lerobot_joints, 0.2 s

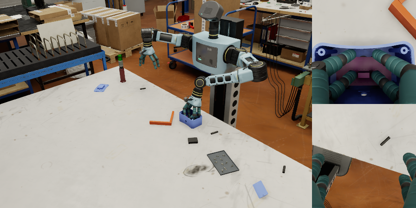R joints 103 57 -80 108 -76 108 -56, 432 -235 212, 0 0 -100, 34 -94 0, 112, tips 19 -64 131, 19 64 131, -19 64 131, -19 -64 131. L joints 104 63 -114 118 -109 63 -31, 501 240 37, 38 -2 -92, -4 -100 1, 23, tips 19 19 131, 19 -19 131, -19 -20 131, -19 20 131. Torso joints 563. Base. Camera 1430 1208 929, -50 -70 -51, -79 61 -6
{"right_j1.pos": 103.1, "right_j2.pos": 56.9, "right_j3.pos": -79.9, "right_j4.pos": 107.8, "right_j5.pos": -76.2, "right_j6.pos": 107.6, "right_j7.pos": -56.3, "right_grip.pos": 100, "right_thumb_x.pos": 18.6, "right_thumb_y.pos": -64.4, "right_thumb_z.pos": 131.3, "right_index_x.pos": 18.6, "right_index_y.pos": 63.9, "right_index_z.pos": 131.3, "right_middle_x.pos": -18.6, "right_middle_y.pos": 63.9, "right_middle_z.pos": 131.3, "right_ring_x.pos": -18.6, "right_ring_y.pos": -64.3, "right_ring_z.pos": 130.8, "left_j1.pos": 103.5, "left_j2.pos": 62.5, "left_j3.pos": -114.3, "left_j4.pos": 117.7, "left_j5.pos": -109.3, "left_j6.pos": 62.8, "left_j7.pos": -31.2, "left_grip.pos": 20, "left_thumb_x.pos": 18.6, "left_thumb_y.pos": 19.5, "left_thumb_z.pos": 131.3, "left_index_x.pos": 18.6, "left_index_y.pos": -19.4, "left_index_z.pos": 131.0, "left_middle_x.pos": -18.6, "left_middle_y.pos": -20.2, "left_middle_z.pos": 130.9, "left_ring_x.pos": -18.6, "left_ring_y.pos": 19.5, "left_ring_z.pos": 131.1, "t1.pos": 562.7, "forward.pos": 0.0, "left.pos": 0.0, "turn_left.pos": 0.0}

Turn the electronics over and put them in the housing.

{"right_j1.pos": 103.1, "right_j2.pos": 56.9, "right_j3.pos": -79.9, "right_j4.pos": 107.8, "right_j5.pos": -76.2, "right_j6.pos": 107.6, "right_j7.pos": -56.3, "right_grip.pos": 100, "right_thumb_x.pos": 18.6, "right_thumb_y.pos": -65.1, "right_thumb_z.pos": 131.2, "right_index_x.pos": 18.6, "right_index_y.pos": 63.9, "right_index_z.pos": 131.3, "right_middle_x.pos": -18.6, "right_middle_y.pos": 64.0, "right_middle_z.pos": 131.3, "right_ring_x.pos": -18.6, "right_ring_y.pos": -64.3, "right_ring_z.pos": 130.8, "left_j1.pos": 104.5, "left_j2.pos": 62.7, "left_j3.pos": -113.5, "left_j4.pos": 117.7, "left_j5.pos": -107.3, "left_j6.pos": 64.2, "left_j7.pos": -32.3, "left_grip.pos": 20, "left_thumb_x.pos": 18.6, "left_thumb_y.pos": 19.4, "left_thumb_z.pos": 131.6, "left_index_x.pos": 18.6, "left_index_y.pos": -19.7, "left_index_z.pos": 130.7, "left_middle_x.pos": -18.6, "left_middle_y.pos": -21.3, "left_middle_z.pos": 131.0, "left_ring_x.pos": -18.6, "left_ring_y.pos": 19.3, "left_ring_z.pos": 131.4, "t1.pos": 562.7, "forward.pos": 0.1, "left.pos": -0.1, "turn_left.pos": 0.0}
